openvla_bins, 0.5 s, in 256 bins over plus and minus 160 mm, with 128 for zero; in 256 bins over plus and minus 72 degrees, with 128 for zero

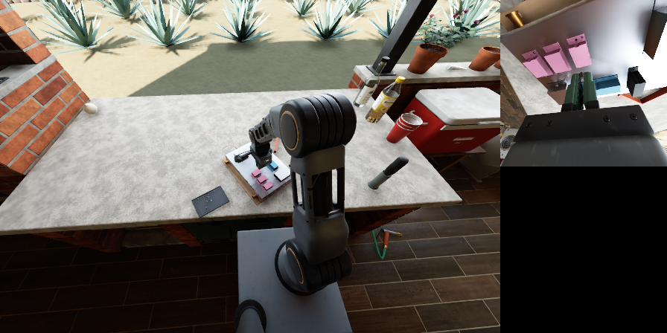R 50 -9 768, 7 56 82, -49 -70 52, 6. Base. Head -4 54. Camera 716, 0 -59 -81

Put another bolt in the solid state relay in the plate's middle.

137 136 154 123 116 126 0 128 128 128 128 128
